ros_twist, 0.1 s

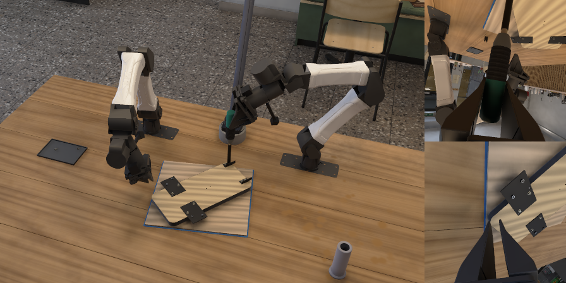R 375 -163 73, 2 40 -91, -45 82 35, 13. L 175 45 202, 34 -77 -53, 91 40 0, 30. Camera 1355 363 1150, -73 -24 -64, -32 95 1

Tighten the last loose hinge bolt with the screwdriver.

right_twist: {linear: {x: 0.061, y: -0.208, z: -0.011}, angular: {x: -0.19, y: -0.05, z: -0.46}}
right_gripper: {position: 0.013}
left_twist: {linear: {x: 0.000, y: 0.000, z: 0.000}, angular: {x: 0.00, y: 0.00, z: 0.00}}
left_gripper: {position: 0.020}
